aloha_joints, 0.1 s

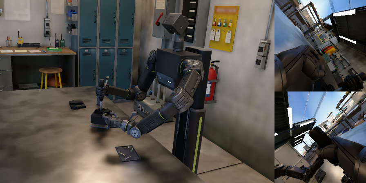R joints 10 17 -2 100 107 -62 11, 482 -89 231, -25 97 5, 96 24 16, 0, tips 31 54 87, 16 29 61, 5 27 61, -7 23 58, -18 23 58. L joints 70 44 -121 90 -98 -53 -91, 533 87 158, 7 -98 20, -100 -7 2, 8, tips 14 -24 90, 15 -55 92, 5 -36 62, -8 -34 55, -18 -33 50. Torso joints 713. Base. Camera 1020 1390 699, -43 -86 -28, -90 43 6
[1.228, 0.772, -2.106, 1.568, -1.712, -0.917, -1.580, 0.10, 0.014, -0.024, 0.090, 0.015, -0.055, 0.092, 0.005, -0.036, 0.062, -0.008, -0.034, 0.055, -0.018, -0.033, 0.050, 0.172, 0.294, -0.039, 1.738, 1.861, -1.075, 0.192, 0.00, 0.031, 0.054, 0.087, 0.016, 0.029, 0.061, 0.005, 0.027, 0.061, -0.007, 0.023, 0.058, -0.018, 0.023, 0.058, 0.713, 0.000, 0.000, 0.000]

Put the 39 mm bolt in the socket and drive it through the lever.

[1.228, 0.773, -2.106, 1.570, -1.711, -0.917, -1.582, 0.10, 0.014, -0.024, 0.090, 0.015, -0.055, 0.092, 0.005, -0.036, 0.061, -0.008, -0.034, 0.055, -0.017, -0.033, 0.050, 0.181, 0.303, -0.039, 1.769, 1.854, -1.060, 0.244, 0.00, 0.028, 0.063, 0.080, 0.017, 0.038, 0.042, 0.004, 0.038, 0.046, -0.009, 0.037, 0.042, -0.019, 0.034, 0.037, 0.713, 0.000, 0.000, 0.000]
